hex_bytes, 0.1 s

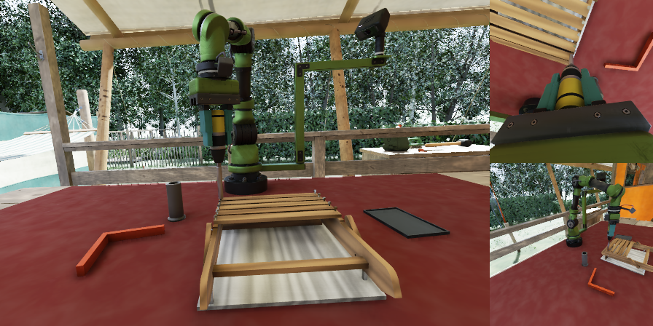R -61 25 494, -1 100 3, -85 0 -52, 34. Camera 243, -1 16 99, 100 5 0

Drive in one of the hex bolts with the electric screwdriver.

800800800800800800BF1
